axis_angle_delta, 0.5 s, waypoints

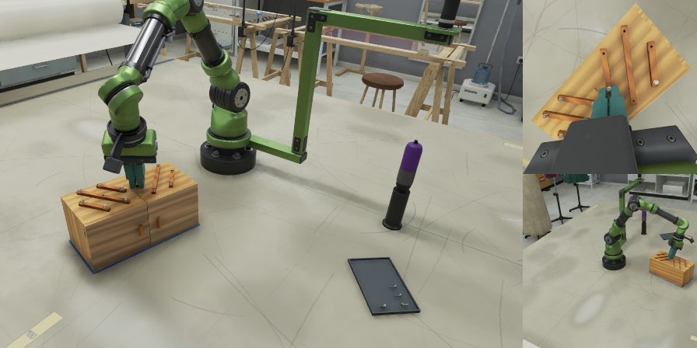R 392 39 898, -21 -17 -96, -63 78 0, 6. Camera 879 607 1348, -75 -42 -51, -52 85 6

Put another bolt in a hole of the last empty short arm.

position: 0.0 0.2 -0.1; gripper: 0.0
